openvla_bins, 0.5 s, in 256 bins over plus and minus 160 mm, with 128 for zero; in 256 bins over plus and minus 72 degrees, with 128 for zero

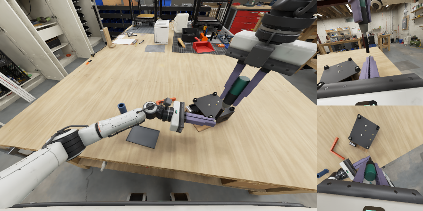R 226 -24 333, 0 67 74, 67 56 -50, 30. L 218 70 436, 98 19 -6, -18 73 -66, 3. Base. Head 0 48. Camera 504, 0 -67 -74

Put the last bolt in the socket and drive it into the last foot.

126 137 134 128 128 128 0 128 128 128 128 128 128 1 128 128 128 128 128
